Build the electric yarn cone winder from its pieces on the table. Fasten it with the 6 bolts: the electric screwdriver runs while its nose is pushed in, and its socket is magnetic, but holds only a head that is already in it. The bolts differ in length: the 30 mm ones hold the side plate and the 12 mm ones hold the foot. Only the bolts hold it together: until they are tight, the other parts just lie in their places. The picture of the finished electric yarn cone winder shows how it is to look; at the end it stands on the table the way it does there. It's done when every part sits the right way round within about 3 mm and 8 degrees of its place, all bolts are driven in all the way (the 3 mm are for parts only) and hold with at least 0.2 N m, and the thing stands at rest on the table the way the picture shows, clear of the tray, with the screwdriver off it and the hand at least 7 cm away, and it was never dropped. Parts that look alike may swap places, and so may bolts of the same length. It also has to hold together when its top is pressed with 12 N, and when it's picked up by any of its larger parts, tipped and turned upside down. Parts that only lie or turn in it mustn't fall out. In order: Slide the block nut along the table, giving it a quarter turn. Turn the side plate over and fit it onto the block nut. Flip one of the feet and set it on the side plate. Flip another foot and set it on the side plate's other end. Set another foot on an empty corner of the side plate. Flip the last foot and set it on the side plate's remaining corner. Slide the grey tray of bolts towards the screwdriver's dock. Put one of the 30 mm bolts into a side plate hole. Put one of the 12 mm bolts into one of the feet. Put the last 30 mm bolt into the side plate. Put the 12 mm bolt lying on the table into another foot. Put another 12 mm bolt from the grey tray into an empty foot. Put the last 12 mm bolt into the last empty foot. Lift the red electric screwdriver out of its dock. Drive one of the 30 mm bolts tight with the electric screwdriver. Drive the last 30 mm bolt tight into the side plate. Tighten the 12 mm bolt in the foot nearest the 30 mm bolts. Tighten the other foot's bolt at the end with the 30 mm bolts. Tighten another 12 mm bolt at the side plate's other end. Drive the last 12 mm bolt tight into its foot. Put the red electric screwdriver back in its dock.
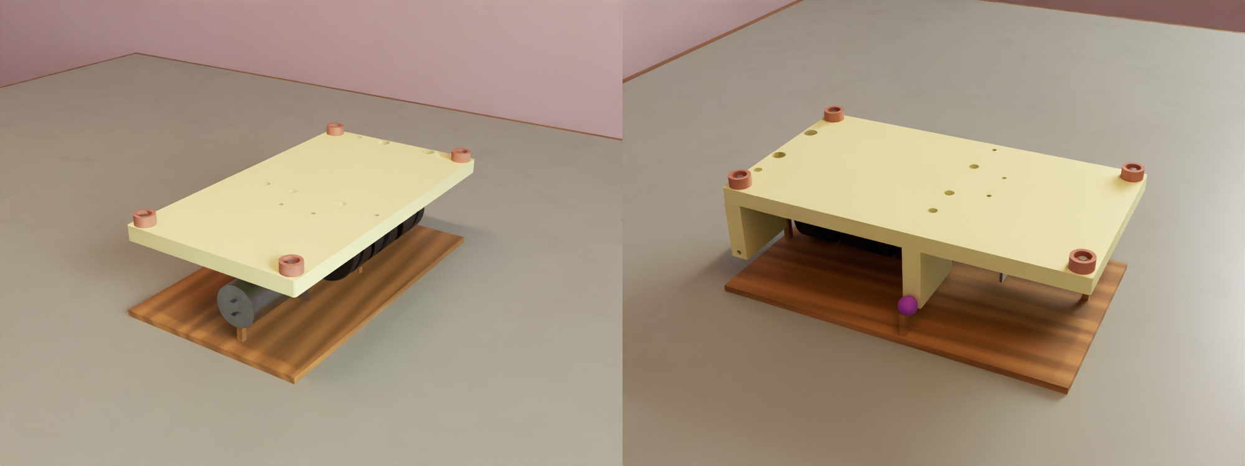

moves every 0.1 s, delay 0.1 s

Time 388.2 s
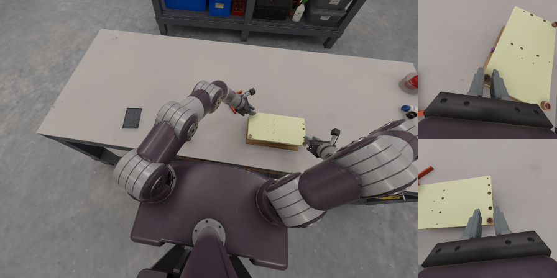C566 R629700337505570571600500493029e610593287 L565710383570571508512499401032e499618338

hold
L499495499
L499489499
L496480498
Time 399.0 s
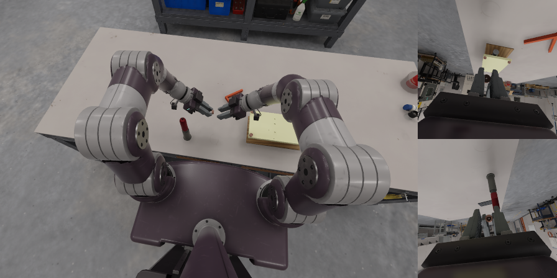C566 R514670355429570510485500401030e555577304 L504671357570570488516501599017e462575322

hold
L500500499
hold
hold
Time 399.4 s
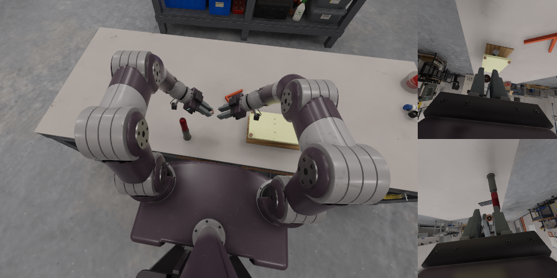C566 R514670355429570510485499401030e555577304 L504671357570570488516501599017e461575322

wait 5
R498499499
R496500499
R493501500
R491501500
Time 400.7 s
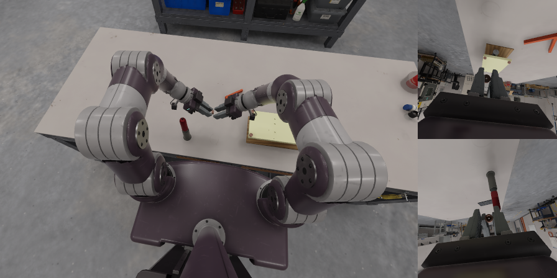C566 R509671356429570510485499401030e552578305 L504671357570570488516501599017e462575322

hold
hold
R500499499500500500471
hold
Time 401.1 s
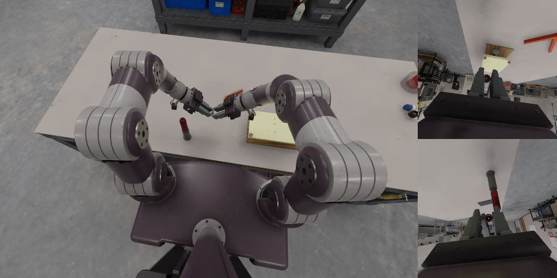C566 R509671356429570510485499401030e552578305 L504671357570570488516501599017e461575322

hold
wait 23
L500499498500500500514
L500499498500500500513
hold
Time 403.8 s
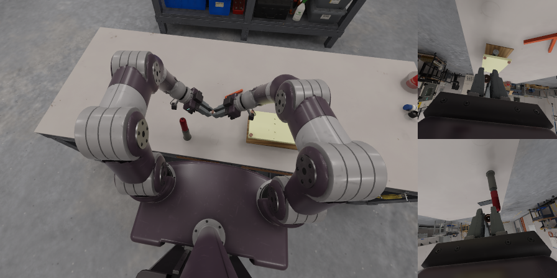C566 R509671356429570510485499401018e552578305 L504671356570570488516501599029e461575322

hold
R502500499 Le500498504
R510499497 L496499500
R520499496499501500500 L490499501e494495509
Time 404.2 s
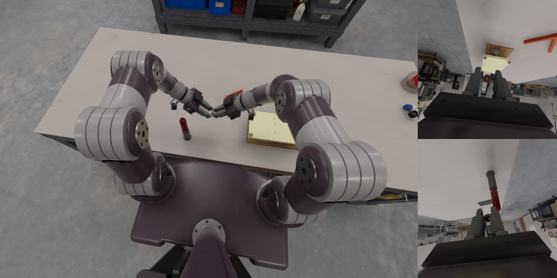C566 R509672356429570510485499401018e553578305 L504672356570570488516501599030e461575323

R532501496495508500500e516499497 L481499503e489493514
R541503498489517500500 L473499504e484491518
R544508500482527500500e520499497 L475500503e485494515
R544509503478535501500 L483499502
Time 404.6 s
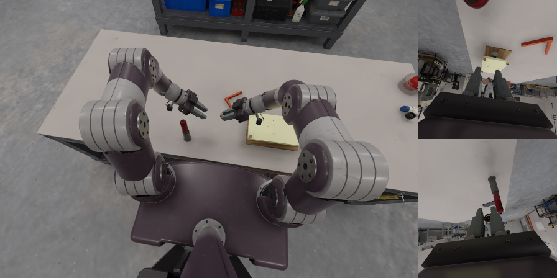C566 R521677355430570513473491404018e558582304 L496676358570570488516501599030e457577327

R544511503476539502500 L492501499
R544510504477540504500 L498499499
R544510504478541505500
R544510504478541506500
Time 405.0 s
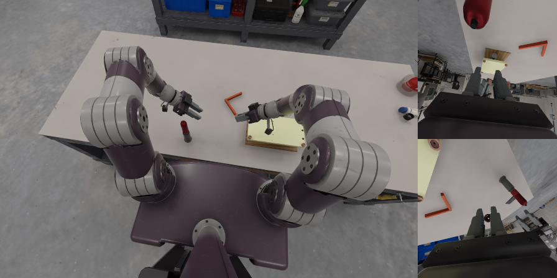C566 R540683357437574524431462438018e566583304 L492678358570570488516501599030e454578329

R544509505479542508500
R544510505480542509500
R544510505482542510500
R544509505483542511500
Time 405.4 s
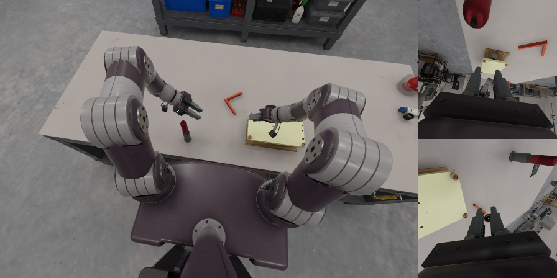C566 R558687359447577535418443501018e575584305 L492678359570570488516501599030e454578329

R545509504484543512500
R544509503485543514500
R544509503487542515500
R544509504488542516500
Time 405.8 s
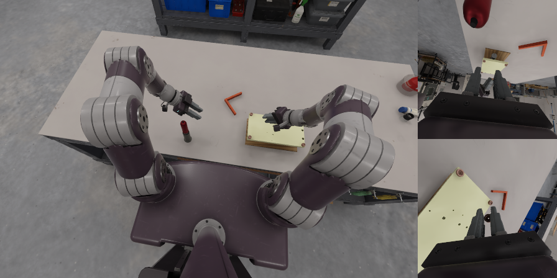C566 R576692362457578546449437558018e584586305 L492678358570570488516501599030e454578329

R545508504489542517500
R545508505490543518500
R545508504491543519500
R545509503493542520500
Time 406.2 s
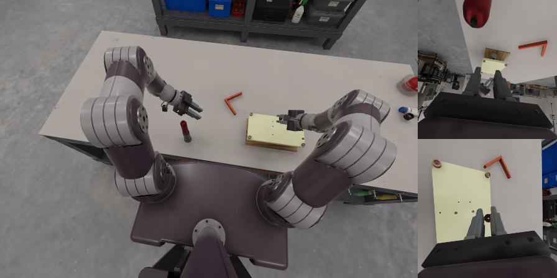C566 R595696364467577555508444583018e593590305 L492678358570570488516501599030e454578329

R545509503494542520500
R545508503495541521500
R545507504497541523500
R544507505499540523500
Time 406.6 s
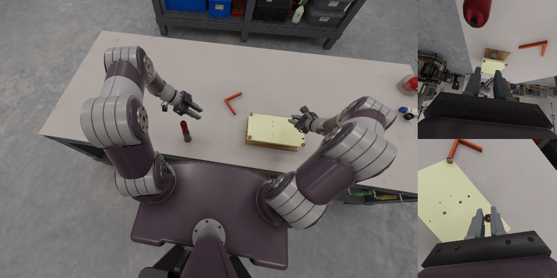C566 R614700366479575563568465564018e602596304 L492678358570570488516501599030e454578329

R540509504500537522500
R535511503501532519500
R524514502501523513500
R514516501500514508500
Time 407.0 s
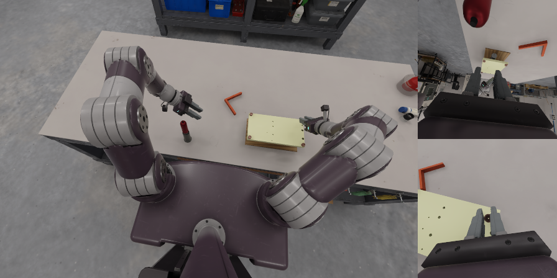C566 R632705368491570570599496516018e610606303 L492678358570570488516501599030e454578329

R506515500
R501513500
R499507500
hold
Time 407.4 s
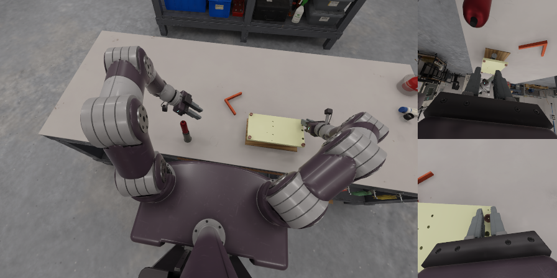C566 R635711368493570571600501508018e610611303 L492678358570570488516501599030e454578329

hold
hold
hold
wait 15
R500499501
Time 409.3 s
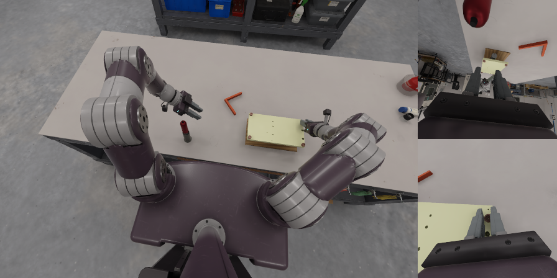C566 R635712368494570571600501508018e610612303 L492678358570570488516501599030e454578329

R500500503
R499500504
R499499505
R499499505
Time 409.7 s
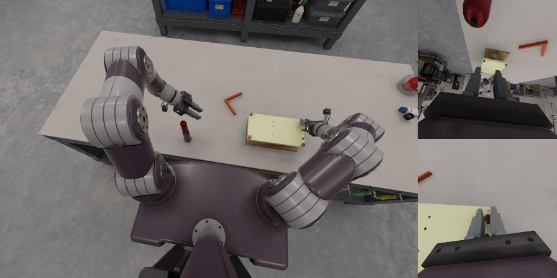C566 R635712369493570571600501508018e610613303 L492678358570570488516501599030e454578329

R499499504
R499499504
R499499504
R499500504
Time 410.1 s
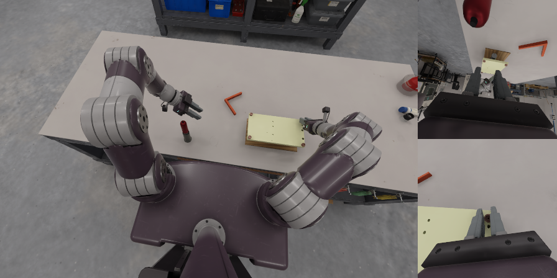C566 R634712372493570571600501508018e609614305 L492678358570570488516501599030e454578329

R500499504
R499500504
hold
R499501501
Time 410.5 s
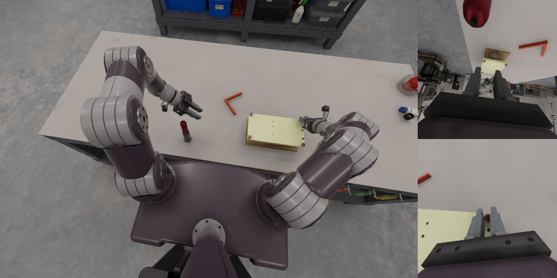C566 R634713374493570571600501508018e609615306 L492678358570570488516501599030e454578329

R500500500
R499501499
hold
R499499499
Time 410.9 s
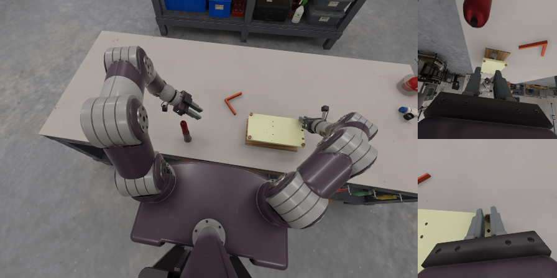C566 R635713374494570571600501508018e609616306 L492678358570570488516501599030e454578329

hold
hold
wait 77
R499499499500500500514
R499499500500500500510
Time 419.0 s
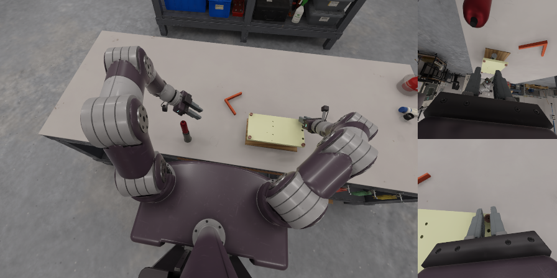C566 R635713374493570571600501508018e609616306 L492678358570570488516501599030e454578329

hold
hold
hold
R499495499 L496499500
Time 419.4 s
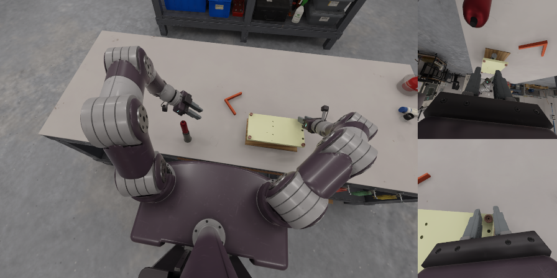C566 R634713374493570571600501508028e609616306 L492678358570570488516501599030e454578329

R499491499 L492498502500500501503
R499483499 L484497505501500504500
R499476498 L475497509501500506493e491493504
R500468499 L466498512501499507500
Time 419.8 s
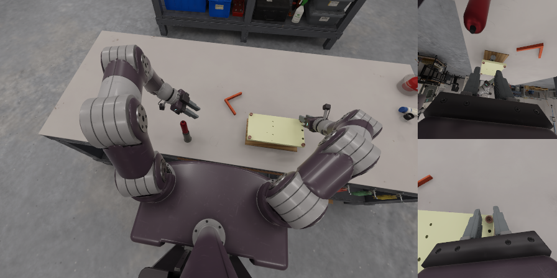C566 R634708374494570571600501508028e609610306 L485678361567573489516501599028e451578329

R499462500 L459501514501499509496
R498460500 L455503514501499510500
R498456500 L453502513501498511500
R498457499 L452505511501498511500
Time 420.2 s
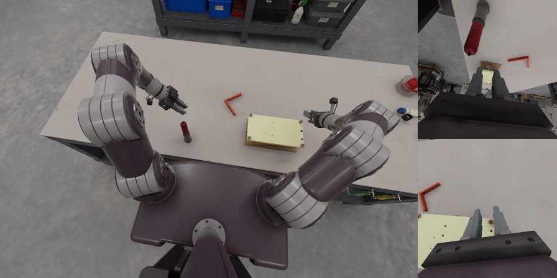C566 R635696374494570571600501508028e608601305 L470680366559580490514502599024e446578330

R498461499 L452508510502499510497
R499470499 L452511509502499510500
R499479500 L452512508501498511500
R499488500 L451512507501498511500
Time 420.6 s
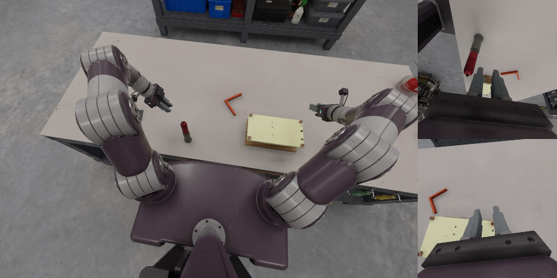C566 R634681374494570571600501508028e607587304 L451684371547588493512501599021e439580331

L451513505501498511497
L451513503501498511500
L451512502502498511500
L451512501502498511500
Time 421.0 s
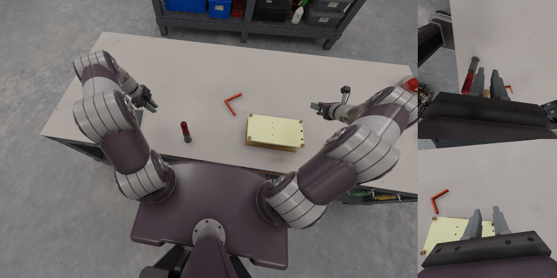C566 R634680374493571571600501508028e606585303 L430689373534594495509502600018e432584332

L450513500501498511496
L450516498501497511500
L450519496501497511500
L450522495501498511500
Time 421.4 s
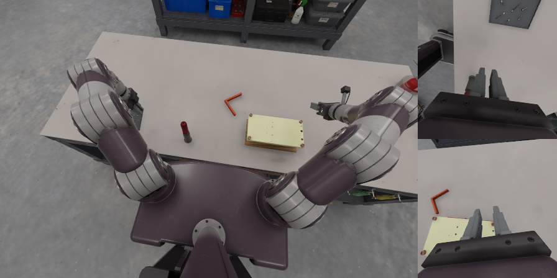C566 R634680374493571571600501508028e606585303 L409695373520598498505501600014e424590331

L449524493501498511497
L453523493501498510500
L459520493501498509500
L470516494501498507500
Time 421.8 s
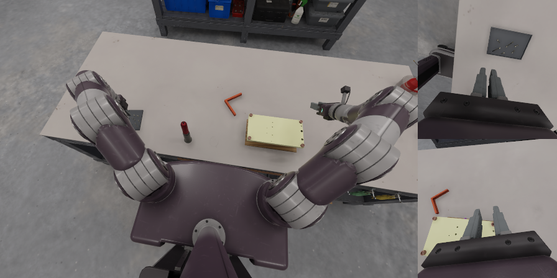C566 R634679374493571571600501508028e606585303 L390705371507600499502501600011e417600330

L480511495500499505500
L490506497
L496502498
L500500498501500501500
